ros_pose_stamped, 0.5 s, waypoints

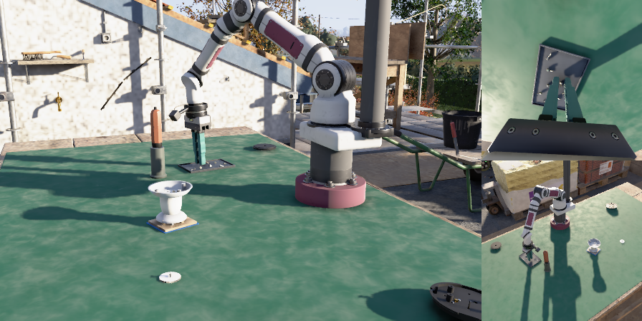R 218 -402 22, -6 -2 -100, 34 -94 0, 11. Camera 615 1044 391, -33 -91 -24, -94 34 -1
pose: {position: {x: 0.2176, y: -0.4018, z: 0.0221}, orientation: {x: 0.985, y: 0.171, z: -0.032, w: 0.003}}
gripper: {position: 0.0110}

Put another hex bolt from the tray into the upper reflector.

pose: {position: {x: 0.2175, y: -0.4010, z: 0.0154}, orientation: {x: 0.985, y: 0.168, z: -0.036, w: 0.008}}
